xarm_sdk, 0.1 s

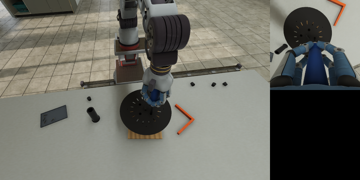R 981 39 279, 3 -3 -100, 64 77 0, 7, tips 19 -11 145, 18 12 145, -18 6 145, -18 -5 146. Base. Camera 1235 -56 672, -62 6 -78, 13 99 -3
arm.set_servo_cartesian([980.5, 39.1, 278.7, -179.8, 2.3, 140.1])
arm.set_gripper_position(49)
arm.move_thumb(18.7, -10.8, 145.3)
arm.move_index(18.4, 12.4, 145.1)
arm.move_middle(-18.4, 5.5, 145.0)
arm.move_ring(-18.4, -5.4, 145.8)
base.move(0.0, 0.0, 0.0)

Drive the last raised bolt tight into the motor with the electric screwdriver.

arm.set_servo_cartesian([980.5, 39.0, 273.7, -179.7, 2.4, 140.1])
arm.set_gripper_position(0)
arm.move_thumb(16.6, 5.9, 137.1)
arm.move_index(25.4, -13.5, 131.1)
arm.move_middle(-11.4, -13.3, 134.1)
arm.move_ring(-11.4, 16.6, 132.9)
